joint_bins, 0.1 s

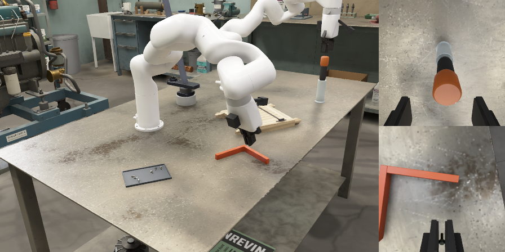R joints -11 52 -14 63 -147 -71 70, 590 -396 114, 8 34 -94, 98 -21 0, 6. L joints 106 -58 -75 100 -56 97 -149, 556 384 271, 0 0 -100, -2 -100 0, 62. Camera 1088 -1303 596, -58 71 -39, 78 62 -3

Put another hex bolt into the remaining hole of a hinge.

144 128 122 125 120 128 136 0 128 128 128 128 128 128 128 177
